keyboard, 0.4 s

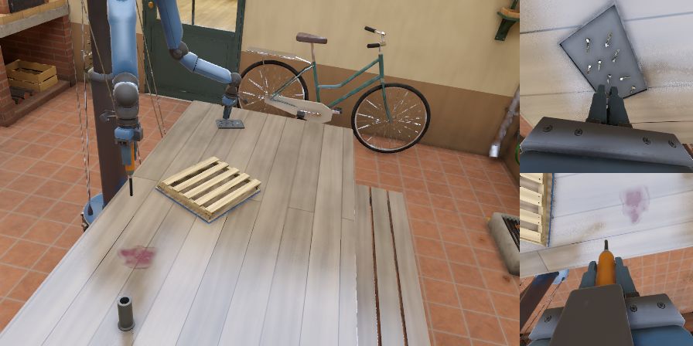R -352 776 1227, 2 100 -7, -16 -7 -98, 30. L -69 1021 2155, -13 99 6, -44 0 -90, 8. Base. Camera 1065, 6 54 84, 99 -12 0

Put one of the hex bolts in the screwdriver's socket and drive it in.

R> x29 L> a1 f21 s2 q3
